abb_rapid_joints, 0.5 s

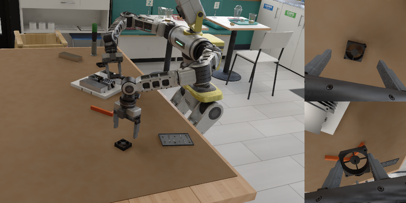R joints 96 46 -103 104 -66 54 -32, 435 -81 139, -2 55 -84, -99 13 11, 52. L joints 97 52 -112 73 -81 75 -131, 517 375 79, 0 -1 -100, -50 86 -1, 100. Torso joints 347. Base. Camera 938 1499 818, -38 -81 -44, -92 38 11
T_ROB_R: MoveAbsJ [95.9,46.3,-102.7,104.3,-65.8,54.5,-32.0], vmax, fine, tool0;
T_ROB_R: g_MoveTo 52.0;
T_ROB_L: MoveAbsJ [96.8,52.4,-112.0,73.1,-80.6,75.3,-131.5], vmax, fine, tool0;
T_ROB_L: g_MoveTo 100.1;
Set_torso [347.2];
Set_base [0.0,0.0,0.0];

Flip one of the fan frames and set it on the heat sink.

T_ROB_R: MoveAbsJ [103.5,44.9,-110.7,104.4,-77.8,70.4,-58.7], vmax, fine, tool0;
T_ROB_R: g_MoveTo 42.0;
T_ROB_L: MoveAbsJ [99.7,51.8,-116.5,73.1,-78.2,73.7,-132.2], vmax, fine, tool0;
Set_torso [345.1];
Set_base [-0.1,0.0,0.0];
